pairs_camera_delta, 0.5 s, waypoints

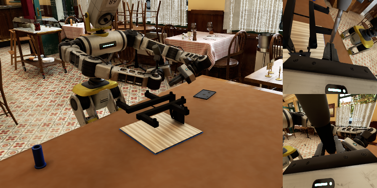R 110 -153 1407, 26 -47 84, 93 -13 -36, 29. L 158 -55 1469, -84 54 6, -30 -55 78, 2. Base. Camera 690, -4 -93 -37

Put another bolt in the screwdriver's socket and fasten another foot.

R: position x=+6 y=-1 z=-2 rotation rx=+7.0 ry=+14.8 rz=+12.6 grip=-29 | L: position x=-3 y=-4 z=+3 rotation rx=-7.2 ry=-15.3 rz=-12.7 grip=-1 | base forward=+0 left=+0 turn_left=+0.0
